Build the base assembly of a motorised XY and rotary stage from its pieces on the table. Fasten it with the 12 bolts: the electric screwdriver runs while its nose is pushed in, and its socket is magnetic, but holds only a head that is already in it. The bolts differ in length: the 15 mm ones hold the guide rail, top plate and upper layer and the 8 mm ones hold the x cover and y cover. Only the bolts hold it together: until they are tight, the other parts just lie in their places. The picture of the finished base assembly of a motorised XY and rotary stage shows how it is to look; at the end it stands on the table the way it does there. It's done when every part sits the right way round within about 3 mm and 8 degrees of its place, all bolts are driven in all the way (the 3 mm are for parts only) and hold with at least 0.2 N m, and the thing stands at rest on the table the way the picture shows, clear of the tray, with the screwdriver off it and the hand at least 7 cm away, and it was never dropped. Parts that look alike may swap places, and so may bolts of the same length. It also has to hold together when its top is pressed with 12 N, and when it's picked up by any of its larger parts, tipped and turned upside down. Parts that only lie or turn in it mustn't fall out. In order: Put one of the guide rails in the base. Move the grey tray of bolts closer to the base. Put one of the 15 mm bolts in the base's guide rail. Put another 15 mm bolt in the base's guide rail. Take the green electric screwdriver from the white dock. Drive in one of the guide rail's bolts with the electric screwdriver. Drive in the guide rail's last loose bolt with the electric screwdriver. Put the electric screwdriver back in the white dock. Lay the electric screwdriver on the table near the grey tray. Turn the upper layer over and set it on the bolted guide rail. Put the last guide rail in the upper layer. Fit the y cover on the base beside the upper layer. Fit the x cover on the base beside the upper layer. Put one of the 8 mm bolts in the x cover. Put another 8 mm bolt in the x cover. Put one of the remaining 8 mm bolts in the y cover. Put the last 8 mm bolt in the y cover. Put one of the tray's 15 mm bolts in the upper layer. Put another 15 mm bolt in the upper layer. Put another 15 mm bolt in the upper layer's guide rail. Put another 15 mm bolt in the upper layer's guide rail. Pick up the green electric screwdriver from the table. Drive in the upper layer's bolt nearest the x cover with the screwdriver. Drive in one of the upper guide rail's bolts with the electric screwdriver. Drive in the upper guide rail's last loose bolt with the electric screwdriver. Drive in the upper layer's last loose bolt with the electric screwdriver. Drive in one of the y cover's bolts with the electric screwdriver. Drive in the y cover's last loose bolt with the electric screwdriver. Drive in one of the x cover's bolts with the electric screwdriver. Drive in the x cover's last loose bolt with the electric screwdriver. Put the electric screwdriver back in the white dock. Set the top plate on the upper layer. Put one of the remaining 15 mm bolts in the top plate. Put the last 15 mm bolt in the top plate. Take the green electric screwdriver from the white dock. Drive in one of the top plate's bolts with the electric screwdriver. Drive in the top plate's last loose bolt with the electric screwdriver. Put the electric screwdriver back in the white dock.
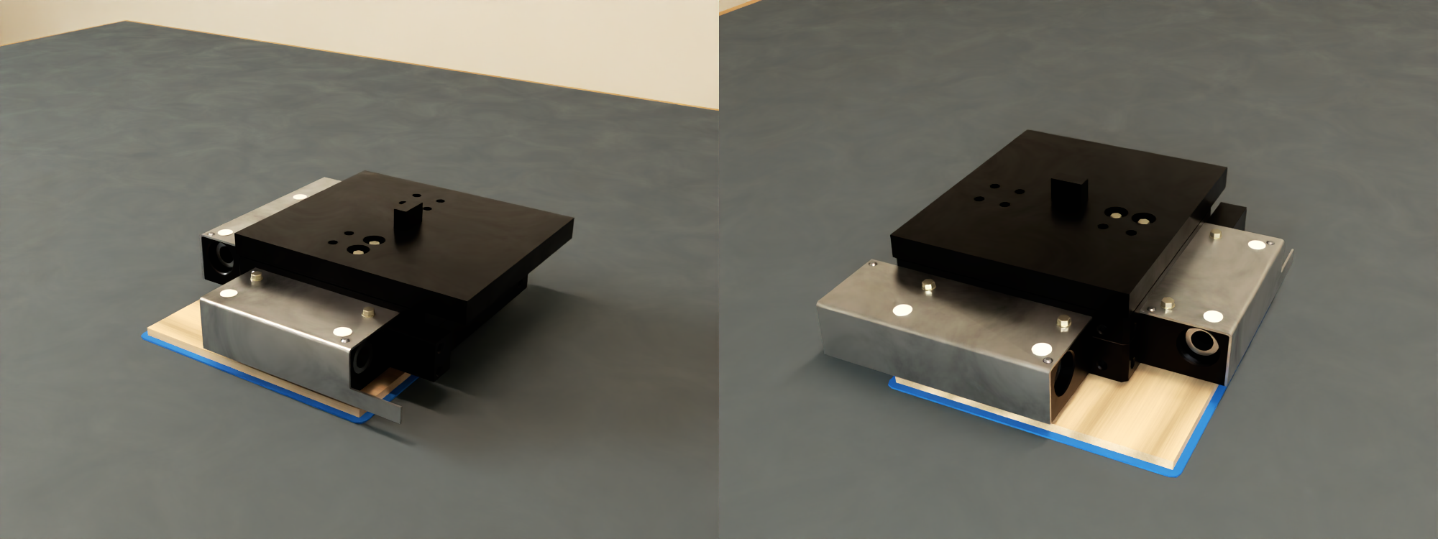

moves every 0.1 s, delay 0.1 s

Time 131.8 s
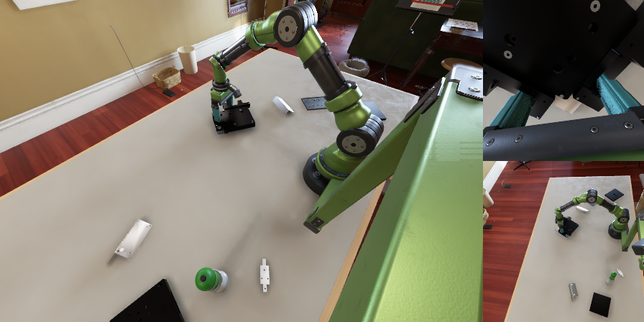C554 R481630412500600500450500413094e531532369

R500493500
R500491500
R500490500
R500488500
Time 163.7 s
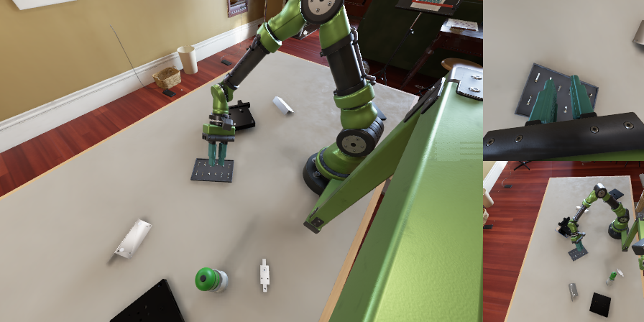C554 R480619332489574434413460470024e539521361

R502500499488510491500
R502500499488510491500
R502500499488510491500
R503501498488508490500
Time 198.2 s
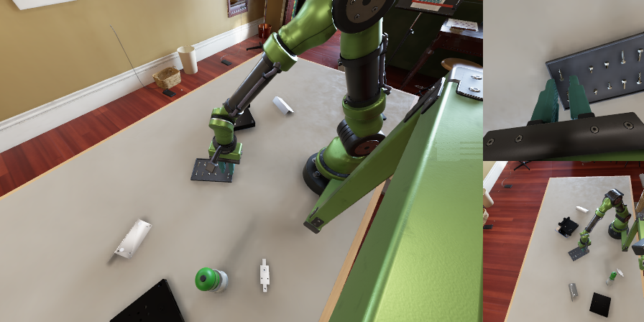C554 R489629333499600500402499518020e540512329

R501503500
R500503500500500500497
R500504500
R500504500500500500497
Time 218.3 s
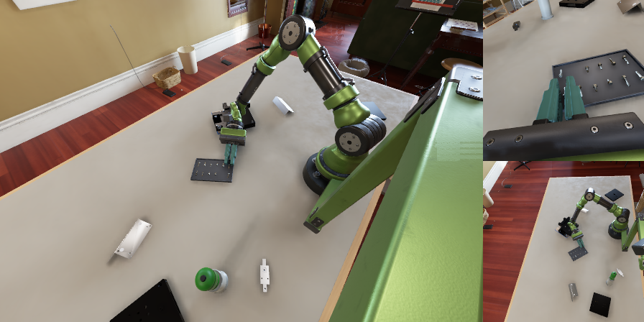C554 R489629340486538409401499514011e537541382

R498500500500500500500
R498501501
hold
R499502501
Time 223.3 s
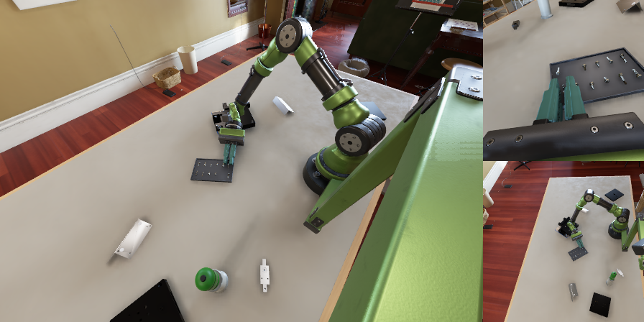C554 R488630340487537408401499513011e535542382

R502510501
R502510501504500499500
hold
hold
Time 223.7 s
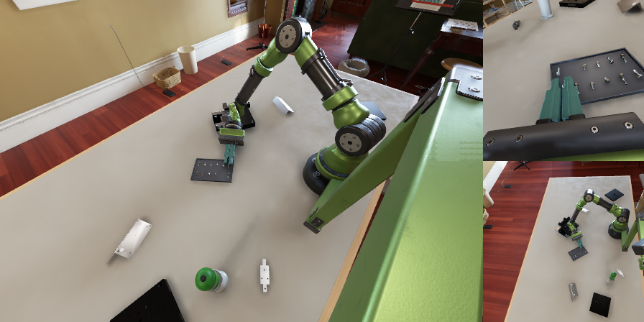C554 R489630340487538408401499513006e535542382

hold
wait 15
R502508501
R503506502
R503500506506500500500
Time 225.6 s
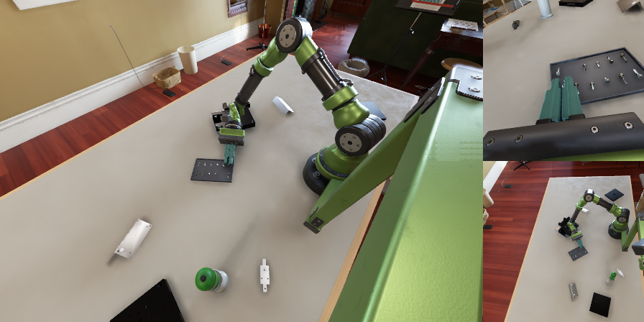C554 R489630340487538408401499513006e535542382

R504494512509500499500
R504488518511500498500
R504486522513500497500
R504488527515500497500
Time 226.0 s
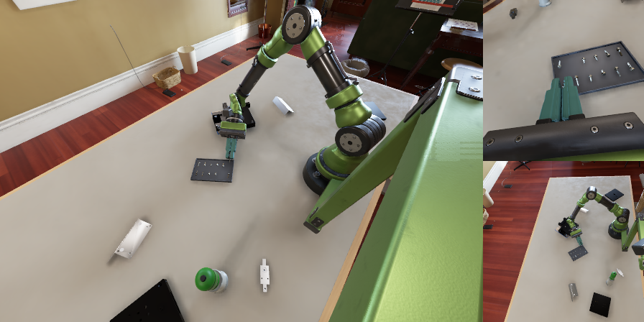C554 R490625348488553416401499514006e539532376

R505491529517500497500
R506493530518500497500
R506493531518500497500
R506494531517500497500
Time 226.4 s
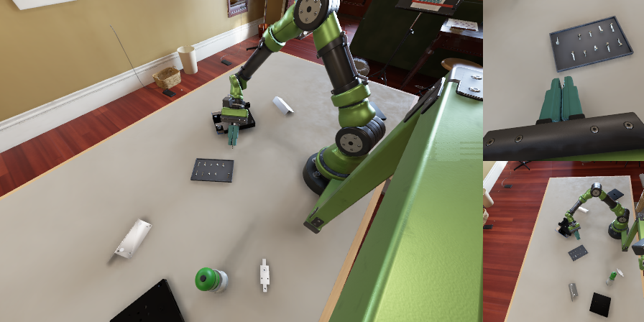C554 R493622360490572431401500514006e541525370

R506495531517500497500
R506495531518501497500
R506496532518501497500
R506497532517500497500
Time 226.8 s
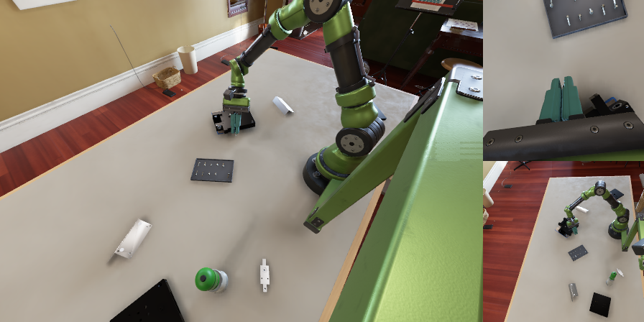C554 R495620373493588453401501515006e544519364

R506497531517500497500
R506496532518500497500
R506497533518501497500
R505497532518501497500
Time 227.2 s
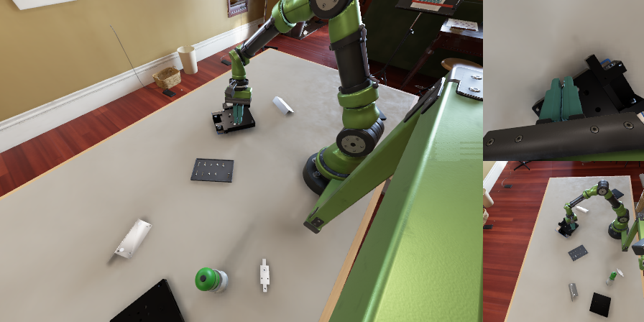C554 R498618388497597477401501516006e545516359

R506499532518500497500
R507502532518500497500
R506504530517501498500
R504507525514501498500
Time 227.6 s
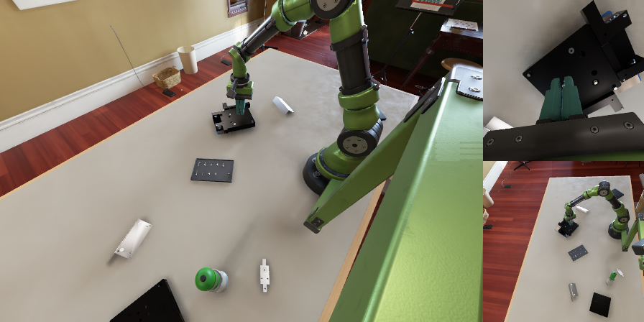C554 R500618402501600504401501517006e544515355

R504510519510500498500
R503513512507500499500
R501514506504500500500
R500511502
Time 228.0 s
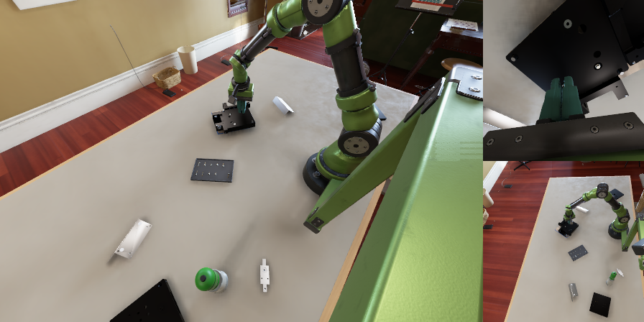C554 R502623409503598518402500517006e540517355

R500507500
R500504499
R500504499
hold
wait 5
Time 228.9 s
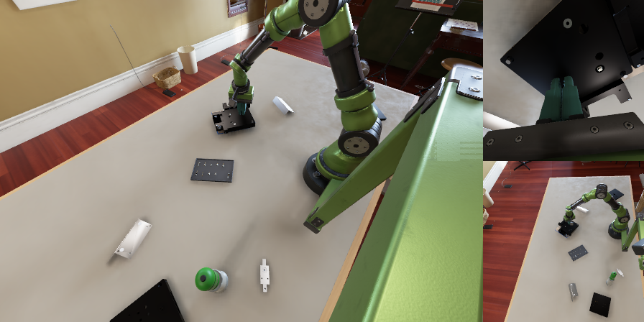C554 R502625410503598519401500517006e539518355

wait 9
R499503499
R499503499499500500500
hold
R498502499
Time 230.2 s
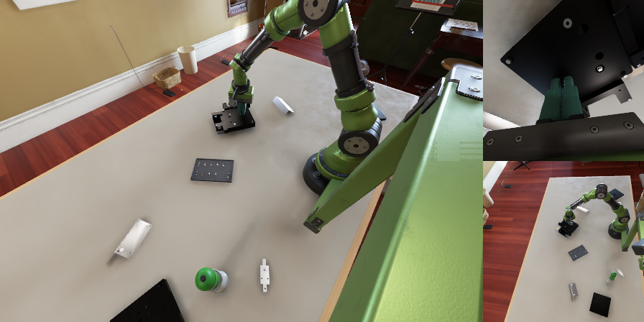C554 R502625410503598518402500517006e539518355

R498502499499500501500
hold
R499501499
hold
hold
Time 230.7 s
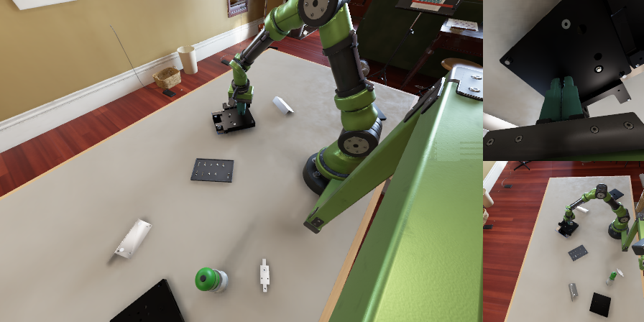C554 R501625410503598517402500518006e539518356

R499501499499500500500
hold
hold
hold
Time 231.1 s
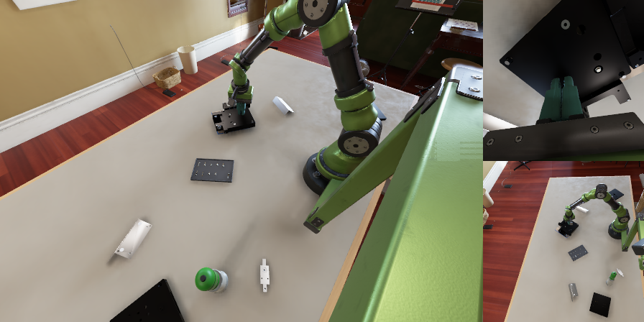C554 R501625410503598517402500518006e539518356

hold
hold
hold
hold
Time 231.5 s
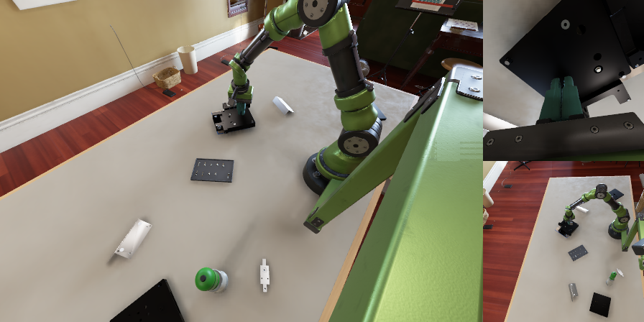C554 R501625410503598517402500518006e539518356

R499500499
hold
R499499498
R499499499
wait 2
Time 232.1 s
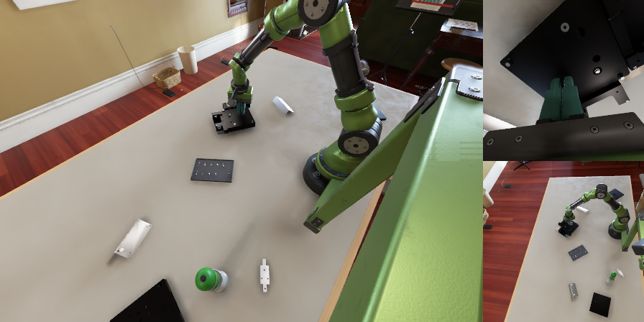C554 R501625409503599517402500518006e539518356

hold
hold
Re497500496
hold
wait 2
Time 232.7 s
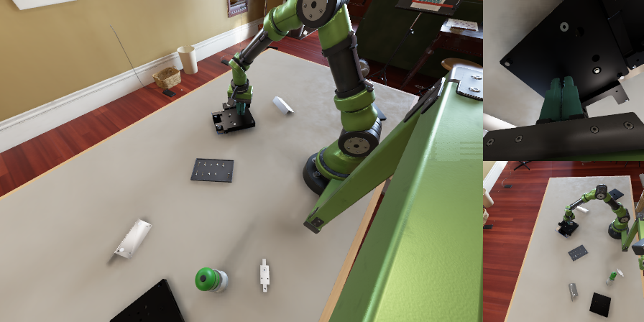C554 R501625409503599517402500518006e538518355

hold
R500499500
hold
R501499501
R501499501
hold
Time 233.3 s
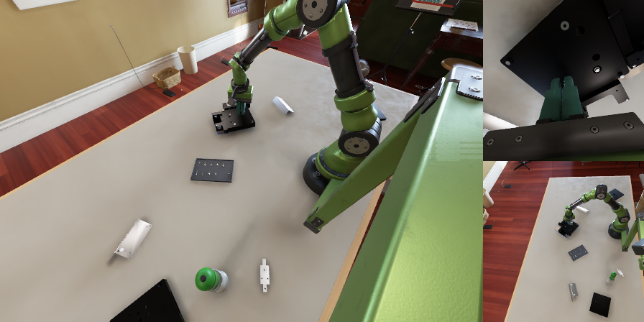C554 R501624409503599517402500518006e539518355

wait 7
R500501500
R500503500
R500503500
hold
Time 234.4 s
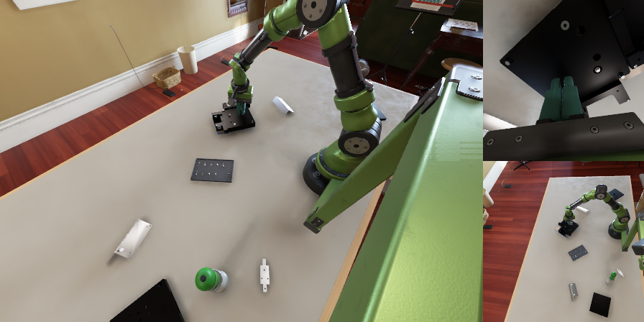C554 R501625409503599517402500518006e538518355

hold
hold
hold
hold
hold
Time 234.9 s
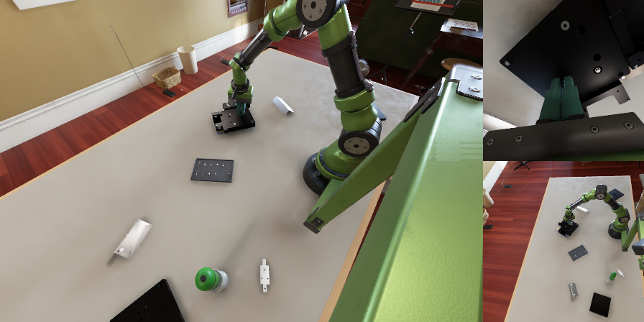C554 R501625409503599517402500518006e538518355

hold
hold
R500501500
R500502500
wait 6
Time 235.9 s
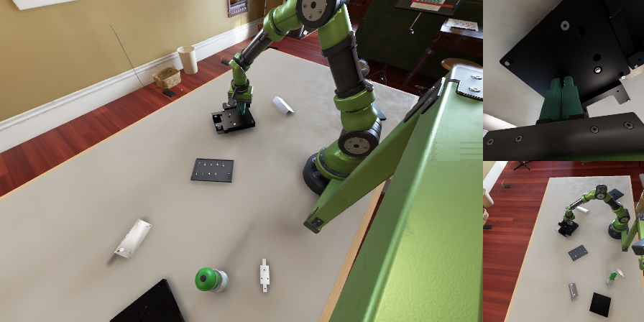C554 R501625409503599517402500518006e538518355

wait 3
R500500500
R500498500
R500497500
hold
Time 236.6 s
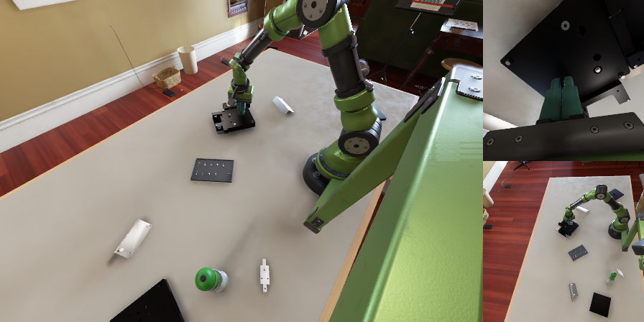C554 R501624409503599517402500518006e539518355

hold
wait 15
R500500500499500501500
hold
R500499501499500501500
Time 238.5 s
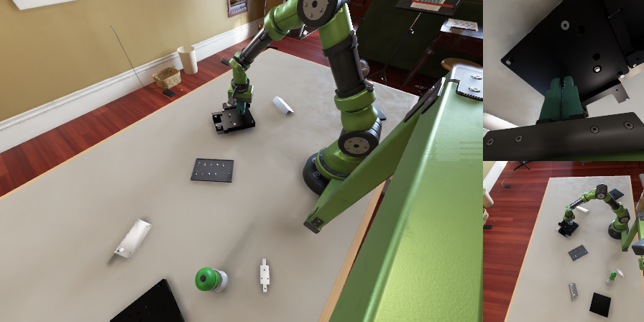C554 R501624409502599516402499517006e539518355

R500499501499500501500
hold
hold
hold
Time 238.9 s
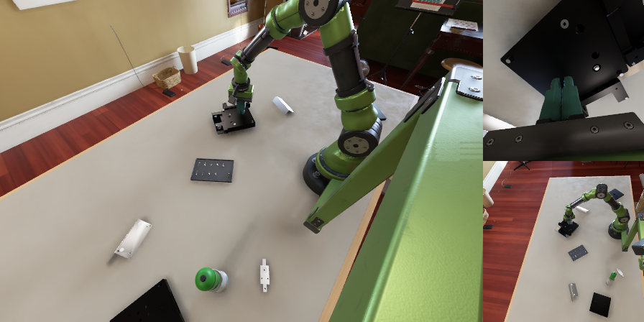C554 R501624410501599515402498517006e540518356

Re497501497
hold
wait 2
R500501500
R500502500
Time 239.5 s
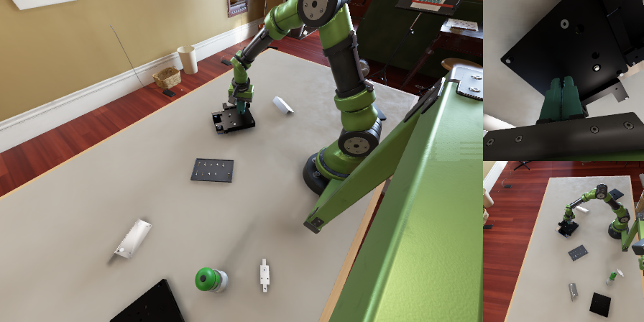C554 R501624410501599515402498518006e539518355

R500504500
hold
hold
R500501500
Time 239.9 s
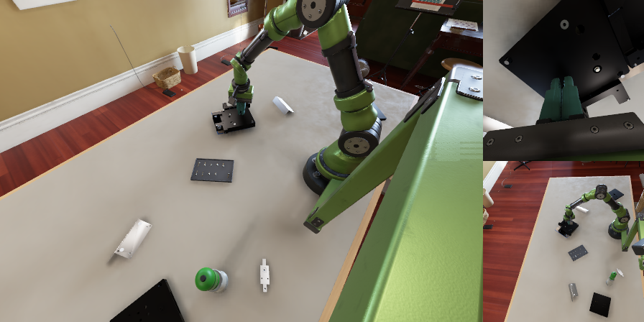C554 R501625410501599515402498518006e538518355

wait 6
R500502500
R500503500
hold
hold
hold
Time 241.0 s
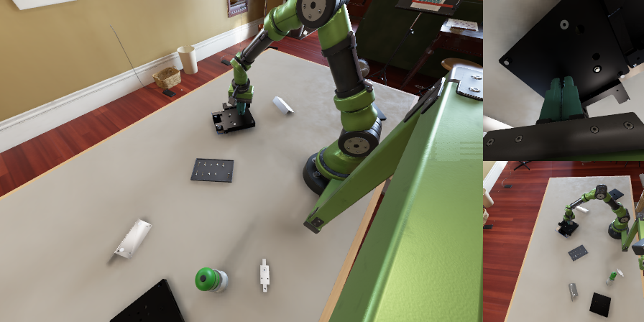C554 R501625410501599515402498518006e538518355

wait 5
R500502500
R500499500
R500497500
R500497500
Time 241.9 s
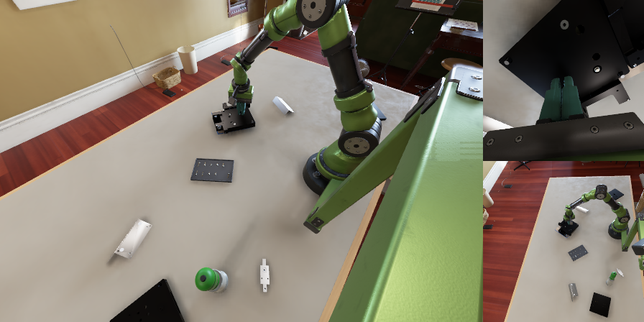C554 R501625409501599515402498517006e538518355

hold
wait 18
R500500499
hold
hold
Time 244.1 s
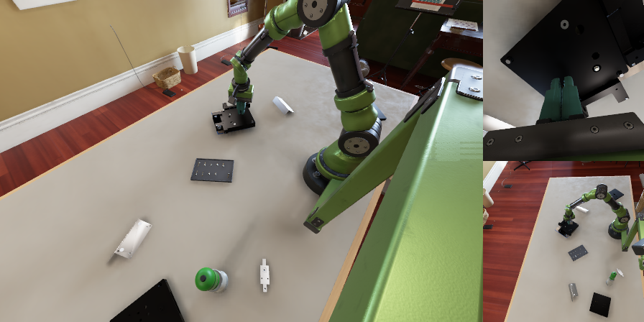C554 R501624409501599515402498517006e539518355

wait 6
R500501500
R500503500
R500503500
hold
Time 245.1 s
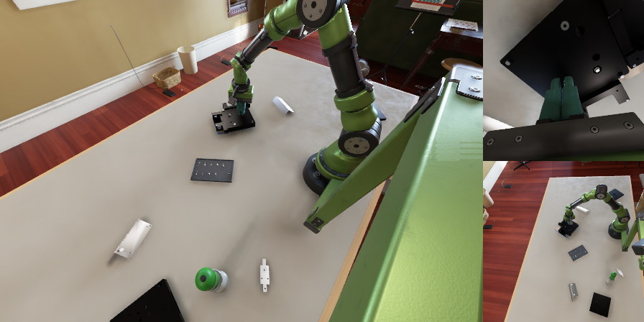C554 R501625409501599515402498517006e539518355

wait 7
R500501500
R500502500
hold
hold
hold
hold
hold
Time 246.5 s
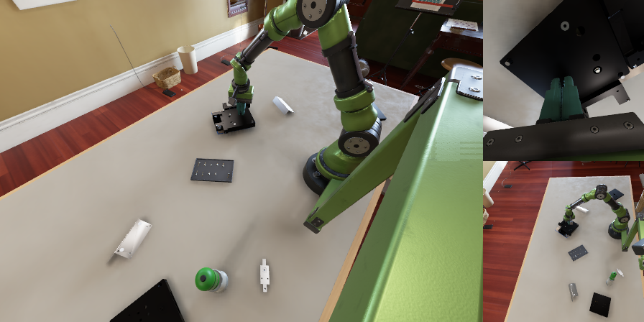C554 R501625409501599515402498518006e538518355

hold
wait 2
R500501500
R500499500
R500496500
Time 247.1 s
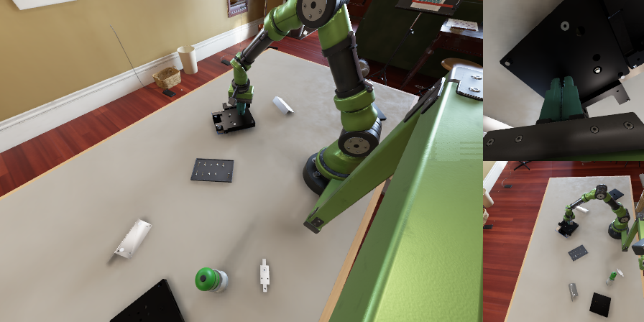C554 R501625409501599515402498517006e538518355

hold
hold
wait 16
R501500501500500501500
hold
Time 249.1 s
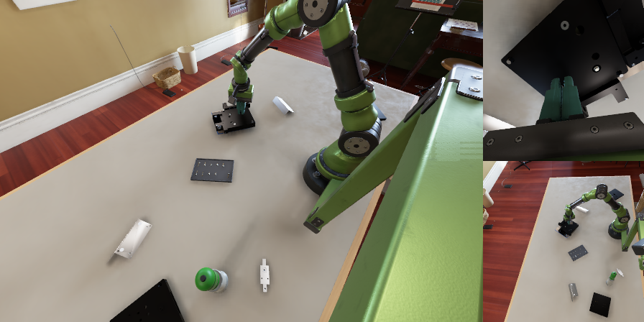C554 R501624409501599515402498517006e539518355

R500500501
R500500501499500501500
hold
hold
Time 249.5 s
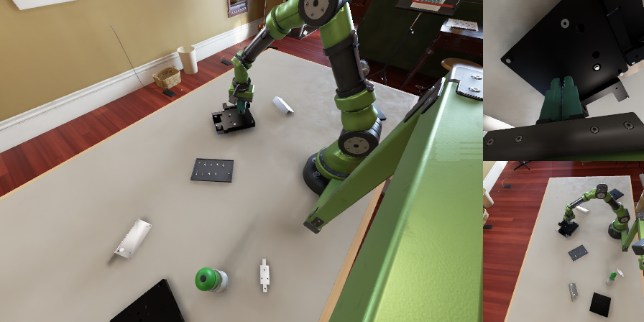C554 R501624410500599514402497517006e540518355

hold
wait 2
Re497500496
hold
hold
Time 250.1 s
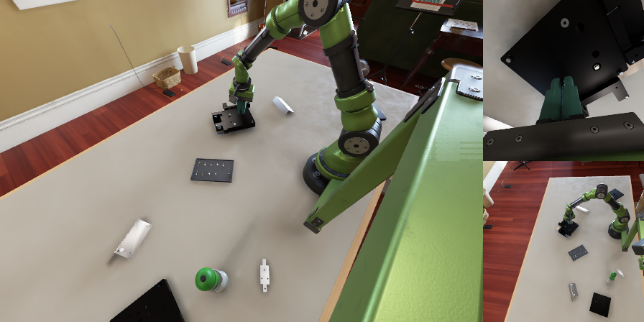C554 R501624410499599514402497517006e539518355

hold
hold
R500502500
R500504500
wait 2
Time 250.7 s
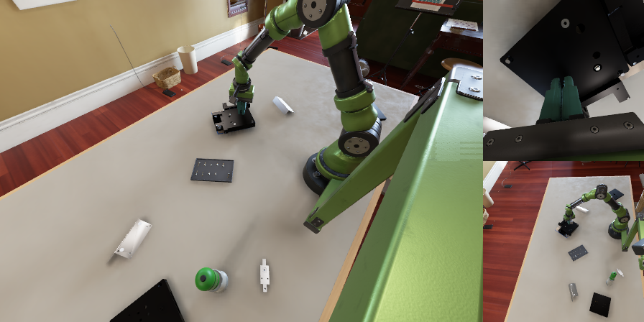C554 R501625410499599514402497518006e539518355

hold
hold
hold
hold
hold
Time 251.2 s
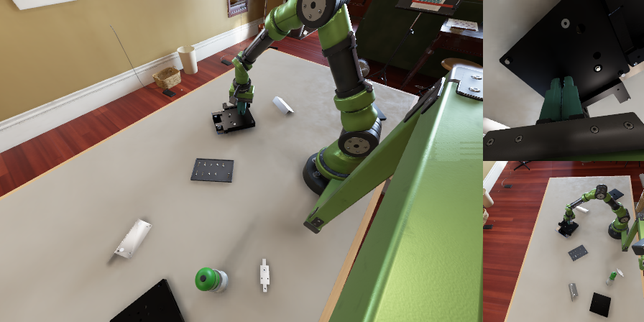C554 R501625410499599514402497518006e538518355

hold
R500500500500500500514
R500500500500500500504
hold
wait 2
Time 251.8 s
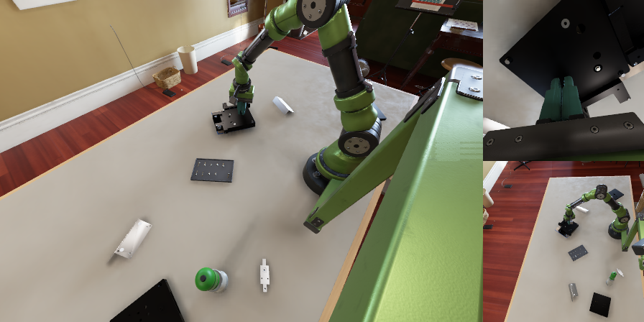C554 R501625410499599514402497518006e538518355

hold
hold
hold
hold
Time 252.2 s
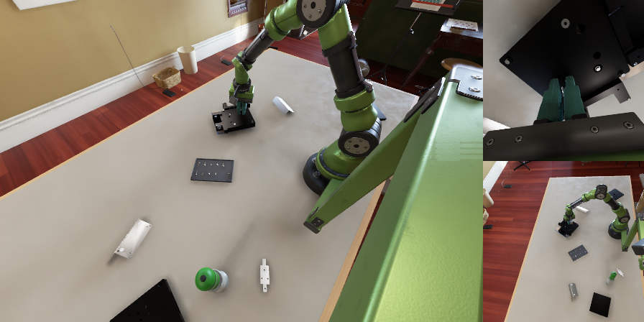C554 R501625410499599514402497518010e538518355

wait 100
R500499500
R500497500500500500514
R500494500499499500500
R500493501497499500500
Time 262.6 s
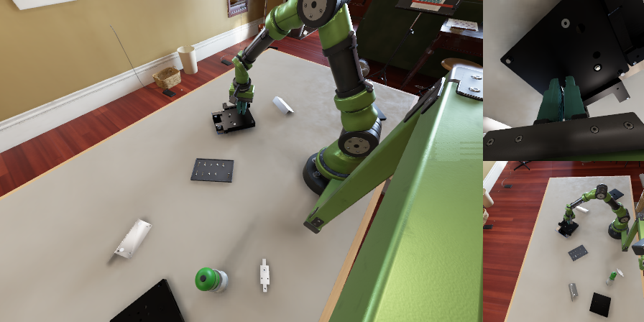C554 R501624410499599514402497517010e539518355

R500494501493498500500
R500496500489497500500
R500498501487496500500
R500499501485495500500
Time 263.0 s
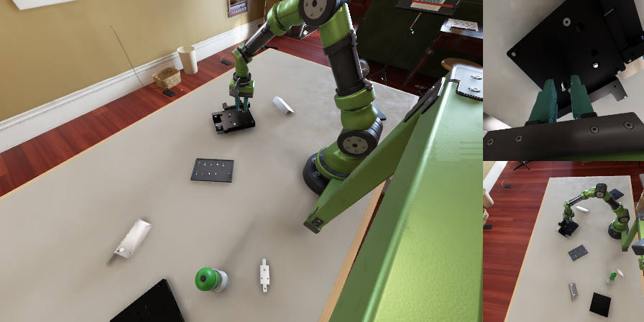C554 R501622410499600502401499514024e540518358

R500498501484495500500
R500498502484495500500
R500499501483496501500
R500499501483496501500
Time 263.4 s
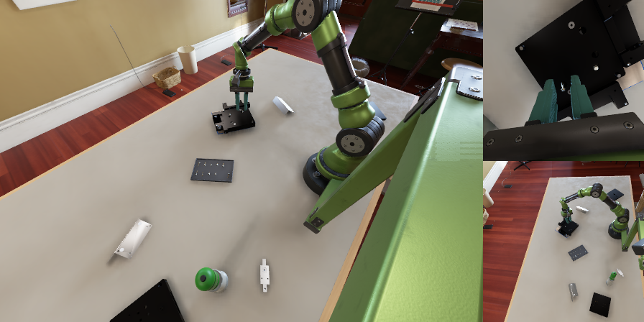C554 R501621411500597477400501506024e540524368

R500498502484495501500
R500498501485496501500
R501499501486497501500
R500499501489497501500
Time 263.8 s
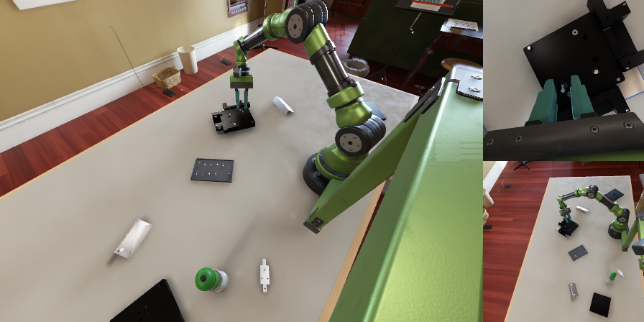C554 R501620411501589455400501500024e540533378

R500499500493498501500
R500500500496499501500
R501501500498499500500
R500500500
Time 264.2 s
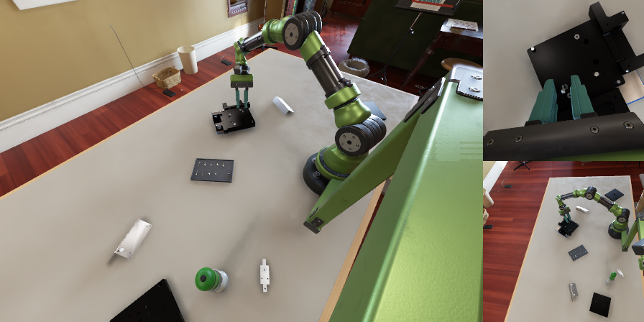C554 R502620412501584446400499497024e540539383

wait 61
R500500500500500500487
hold
R500501500499500500500
R501502500498500500500
